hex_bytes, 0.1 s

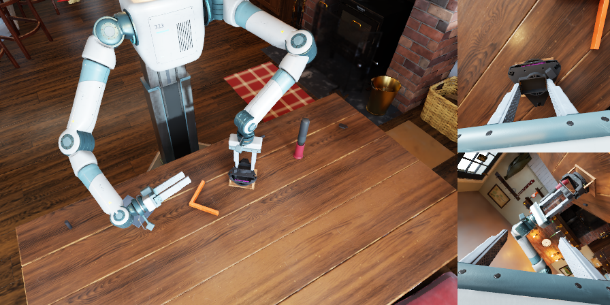R -184 992 747, 82 -17 54, -32 65 69, 114. L 51 1121 908, 0 100 -1, -98 1 19, 58. Base. Camera 1220, -1 75 66, 100 2 0

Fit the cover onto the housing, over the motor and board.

8008008008008008001C27FF7FF81B800800800A04800800800
